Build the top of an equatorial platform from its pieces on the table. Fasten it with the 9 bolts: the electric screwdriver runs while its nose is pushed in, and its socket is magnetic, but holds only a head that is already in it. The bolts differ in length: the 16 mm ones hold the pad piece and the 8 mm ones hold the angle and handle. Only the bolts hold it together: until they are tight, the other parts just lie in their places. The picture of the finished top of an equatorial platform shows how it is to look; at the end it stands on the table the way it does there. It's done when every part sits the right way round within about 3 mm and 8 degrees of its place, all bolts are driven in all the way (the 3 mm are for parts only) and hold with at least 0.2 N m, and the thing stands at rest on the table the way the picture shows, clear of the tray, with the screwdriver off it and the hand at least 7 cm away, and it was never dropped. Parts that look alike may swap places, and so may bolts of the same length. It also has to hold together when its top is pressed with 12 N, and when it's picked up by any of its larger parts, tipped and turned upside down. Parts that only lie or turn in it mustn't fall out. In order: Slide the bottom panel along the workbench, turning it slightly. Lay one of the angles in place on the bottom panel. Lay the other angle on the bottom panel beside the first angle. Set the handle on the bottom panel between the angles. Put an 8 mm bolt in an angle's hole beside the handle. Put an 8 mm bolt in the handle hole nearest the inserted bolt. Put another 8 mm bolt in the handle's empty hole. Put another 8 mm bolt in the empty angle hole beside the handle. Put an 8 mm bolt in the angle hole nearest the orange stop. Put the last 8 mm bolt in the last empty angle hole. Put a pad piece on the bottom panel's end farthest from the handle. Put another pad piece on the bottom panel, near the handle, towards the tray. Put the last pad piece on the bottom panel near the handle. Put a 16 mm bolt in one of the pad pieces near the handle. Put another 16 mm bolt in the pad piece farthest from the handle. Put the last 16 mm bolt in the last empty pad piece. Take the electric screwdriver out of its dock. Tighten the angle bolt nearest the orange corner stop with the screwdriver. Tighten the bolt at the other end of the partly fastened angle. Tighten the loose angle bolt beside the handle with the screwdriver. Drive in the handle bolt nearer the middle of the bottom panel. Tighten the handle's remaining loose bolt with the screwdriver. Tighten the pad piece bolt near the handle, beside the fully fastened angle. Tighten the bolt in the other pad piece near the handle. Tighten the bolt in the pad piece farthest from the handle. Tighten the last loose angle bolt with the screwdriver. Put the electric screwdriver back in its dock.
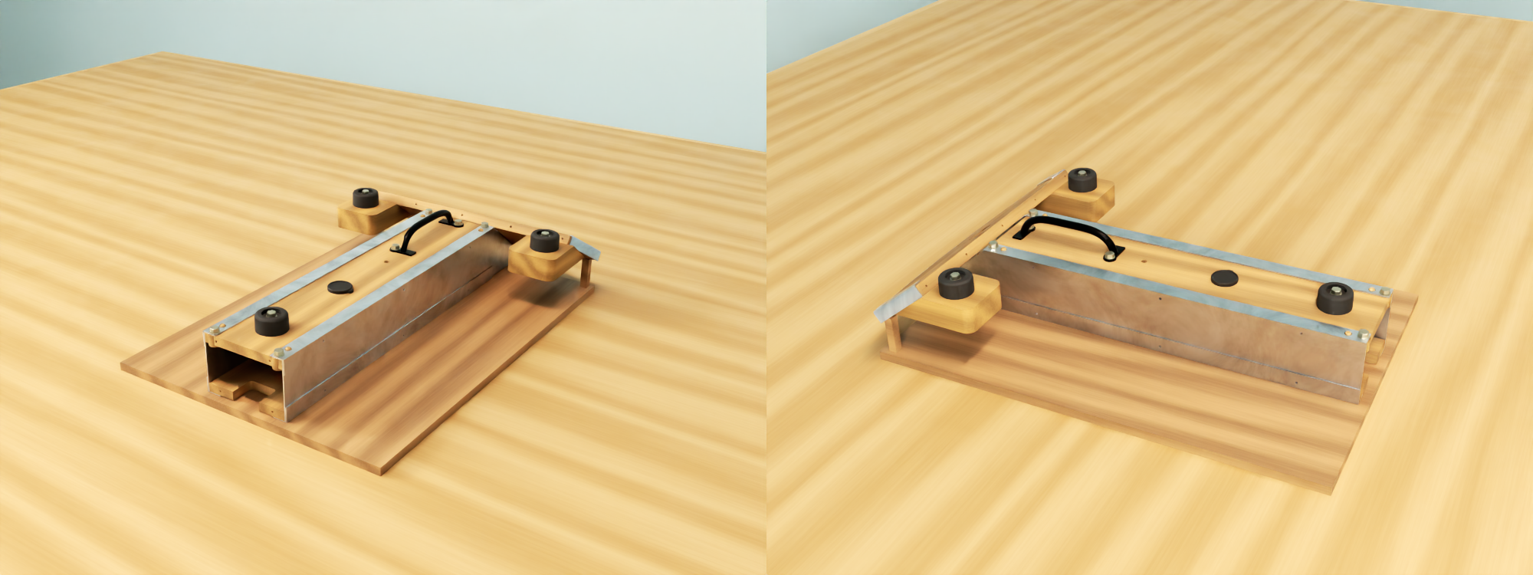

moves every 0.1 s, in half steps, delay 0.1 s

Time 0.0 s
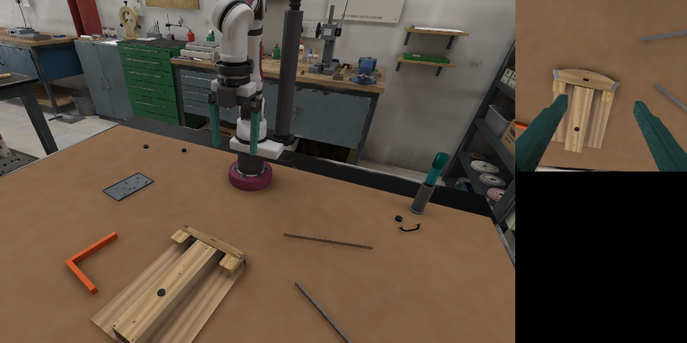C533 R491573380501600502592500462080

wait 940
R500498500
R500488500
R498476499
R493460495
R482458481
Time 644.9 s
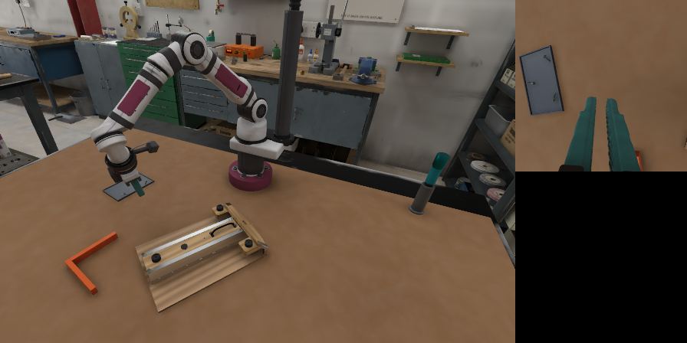C533 R415628409497591540554536424012

R447498560482566512500
R450496562484566513500
R452498562484566513500
R455496561484566513500
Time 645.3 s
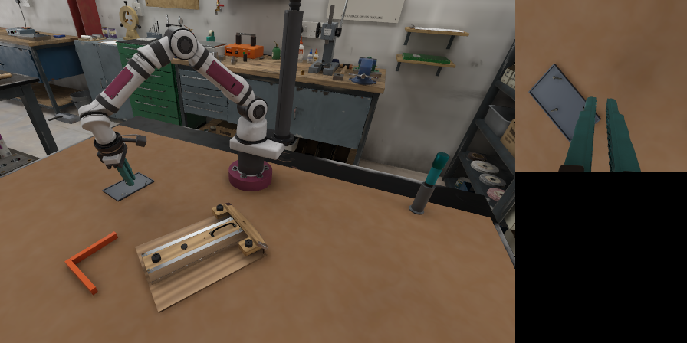C533 R403627422505596527509526404012

R453496561484566513500
R455500561486566514500
R455510561486566514500
R452522562486566514500
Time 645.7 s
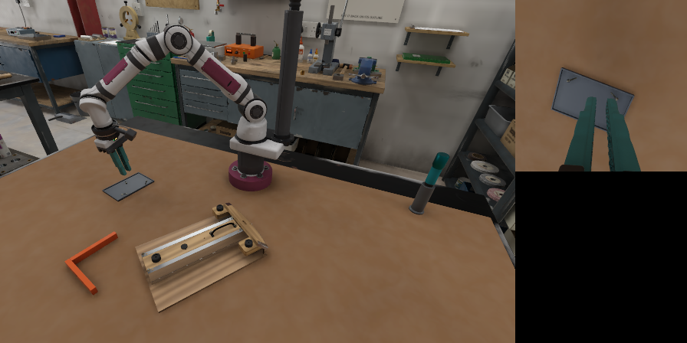C533 R393627435506599512461514409012

R448534563488566514500
R458554549491554511500
R475572529494538510500
R490572513497522507500
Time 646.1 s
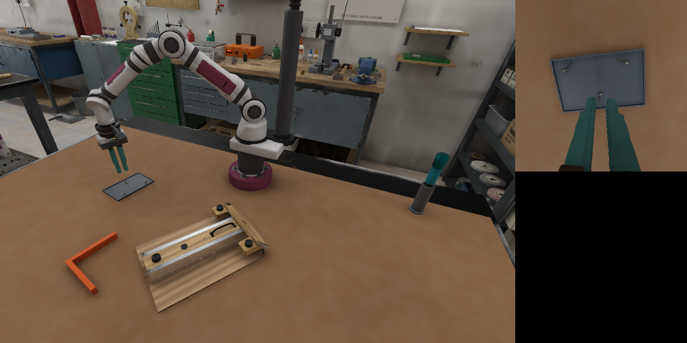C533 R384636447502600502426503433012

R500560506498510504500
R504540502
R503526499
hold
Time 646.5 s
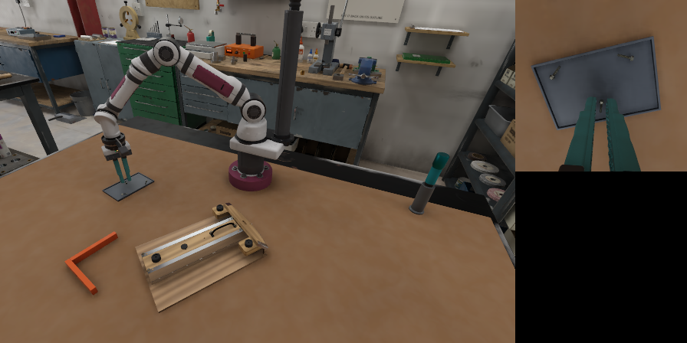C533 R383647448500600501421500439012

R501504498
hold
hold
R500500500
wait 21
R500504500500502500500
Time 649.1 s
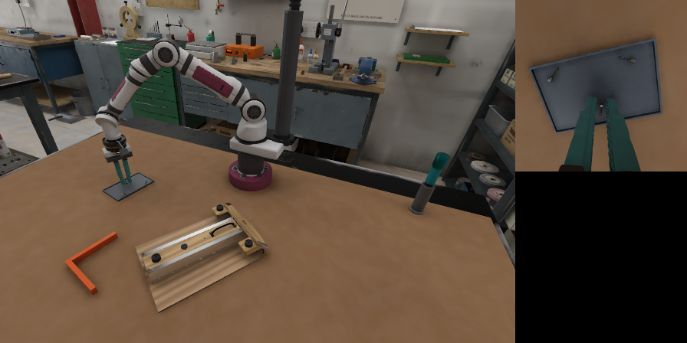C533 R383648448500600501421500438012

R499508497
R499510497
R501508498
hold
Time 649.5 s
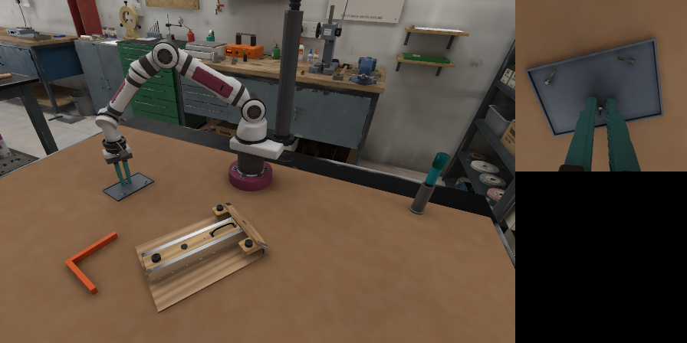C533 R383649448500600501421500439012

R500502500
R500502500500500500495
hold
hold
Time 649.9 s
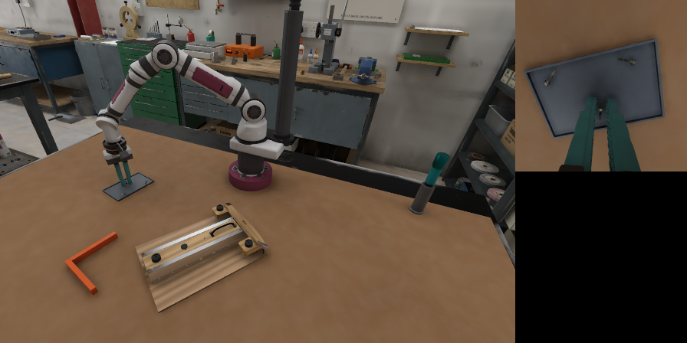C533 R383650448500600501421500439012

R500498500500500500497
hold
R500500500
R500500500500500500497
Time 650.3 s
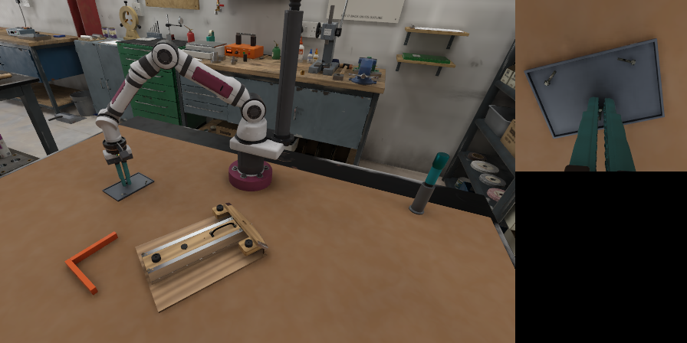C533 R383650448500600501421500439006

hold
R500500500
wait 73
R500494500
R498484499
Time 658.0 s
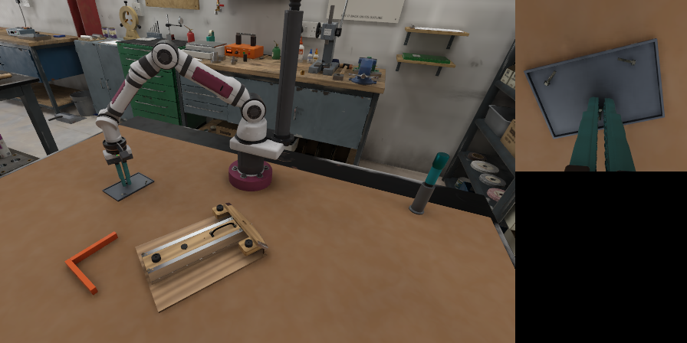C533 R383650448500600501421500439006

R500466500
R503448499499498497500
R509430495496492488500
R516418492494486478500
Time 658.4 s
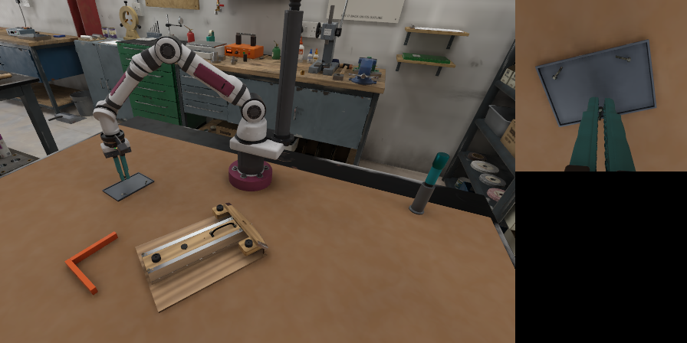C533 R384643447500600500421500439006

R543424481492478468500
R577442467487472458500
R600462457485468453500
R608478454484468450500
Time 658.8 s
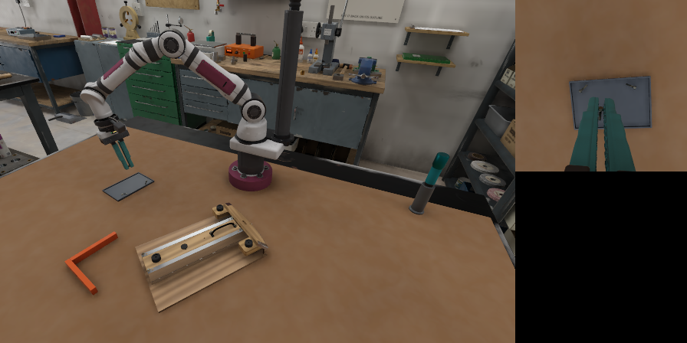C533 R395628442524597495434513426006

R609486452485466448500
R606488449486466446500
R608488450486466446500
R611488453485466448500
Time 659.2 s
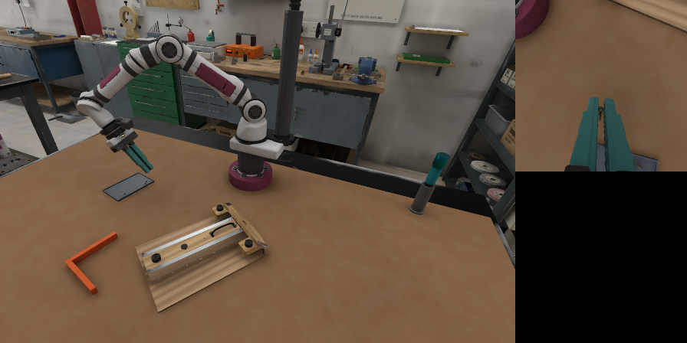C533 R417625432557582496460523411006

R612492451483466447500
R610496449483466447500
R608496450485466448500
R606494453487468449500
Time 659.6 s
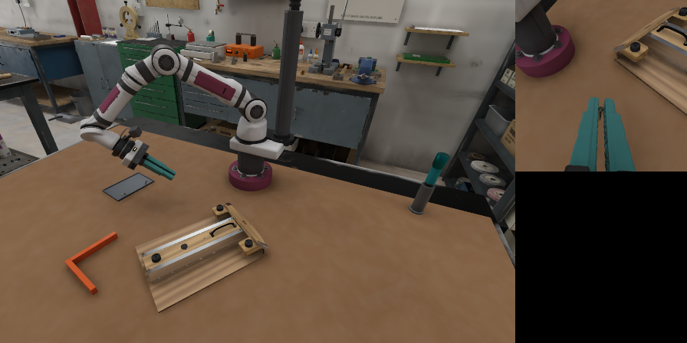C533 R438623423579561504488522403006

R604496455485468448500
R604498453484468450500
R601502451486472455500
R594504451488476462500
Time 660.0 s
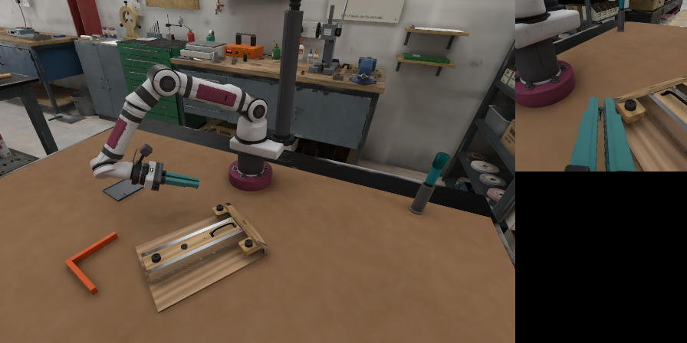C533 R463622412593528523521510403006

R575510460492484473500
R555520471494492482500
R532528485498498490500
R513532495
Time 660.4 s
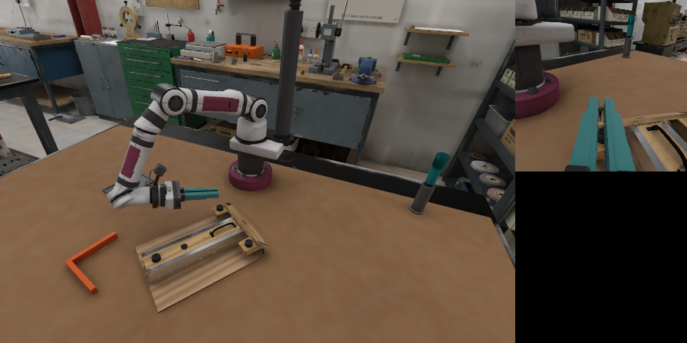C533 R477625405594513532532501405006

R503526499500500500500
R501520498
R500514500
R500510500
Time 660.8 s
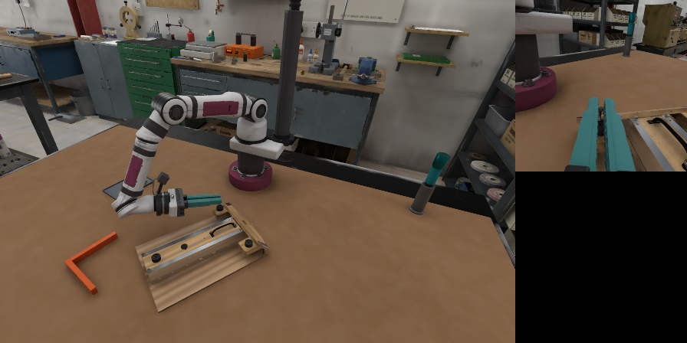C533 R478630404594512532532500405006

R500506500
hold
hold
hold
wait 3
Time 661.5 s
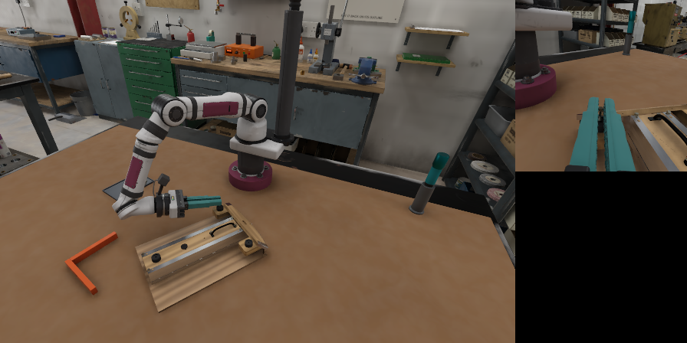C533 R478631404594513532532500405006

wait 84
R499502497
hold
R499504497
R499504497
R501504498
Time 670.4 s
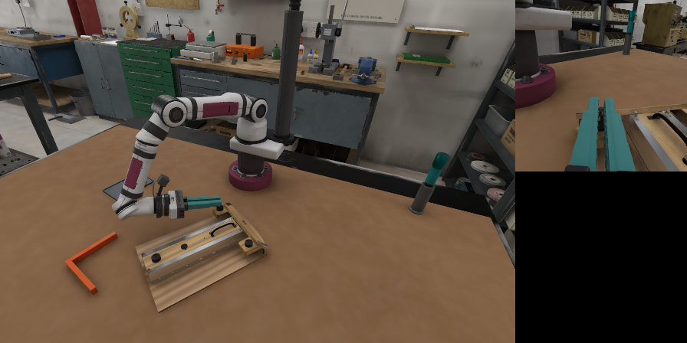C533 R478631404594513532532500405006

hold
hold
hold
hold
